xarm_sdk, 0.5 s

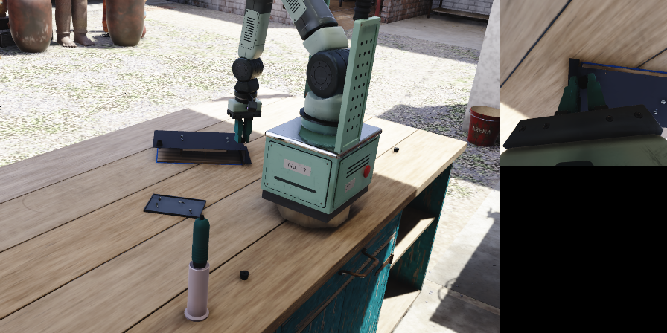R 327 -114 849, 0 0 -100, 51 86 0, 17. Camera -594 1245 1478, 50 -77 -40, -82 -57 8
arm.set_servo_cartesian([327.5, -113.8, 849.2, -179.9, 0.0, 149.5])
arm.set_gripper_position(154)

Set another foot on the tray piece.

arm.set_servo_cartesian([328.8, -112.9, 833.9, -180.0, 0.3, 149.7])
arm.set_gripper_position(4)
